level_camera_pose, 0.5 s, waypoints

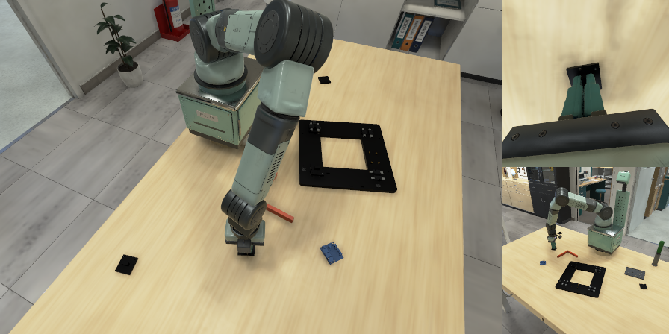R -20 722 281, 0 100 0, 100 0 -6, 7. Camera 743, -1 79 61, 100 1 0
R495681320500600500600500494007

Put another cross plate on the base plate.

R499672323500600500600500494000
